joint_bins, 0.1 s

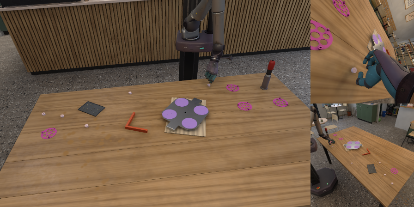R joints -35 43 9 131 71 -44 -38, 374 148 43, 1 -29 -96, 100 0 1, 17, tips 17 25 106, 17 70 108, 6 43 74, -10 40 66, -21 39 60. Torso joints 680. Base. Camera 1680 -10 877, -77 -14 -62, -14 99 -4

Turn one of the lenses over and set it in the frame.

122 135 128 121 141 118 115 44 128 128 128 128 128 128 128 128 128 128 128 128 128 128 128 128 128 128 128
